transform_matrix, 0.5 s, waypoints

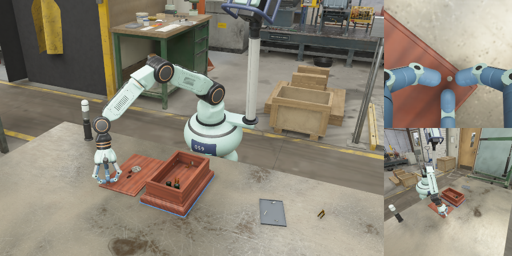R 579 -228 24, 25 21 -94, 18 -97 -17, 20, tips 0 -18 132, 16 9 132, -16 9 133. Base. Camera 1561 565 907, -82 -34 -45, -39 92 2
matrix: 0.951 0.179 0.252 0.579 0.126 -0.969 0.214 -0.228 0.283 -0.171 -0.944 0.024; gripper: 0.020; thumb: 0.000 -0.018 0.132; index: 0.016 0.009 0.132; middle: -0.016 0.009 0.133
base: 0.000 0.000 0.000

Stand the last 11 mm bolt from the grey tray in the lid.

matrix: 0.937 0.258 0.235 0.571 0.217 -0.958 0.187 -0.153 0.273 -0.124 -0.954 0.076; gripper: 0.014; thumb: 0.000 -0.013 0.132; index: 0.012 0.006 0.132; middle: -0.011 0.006 0.132
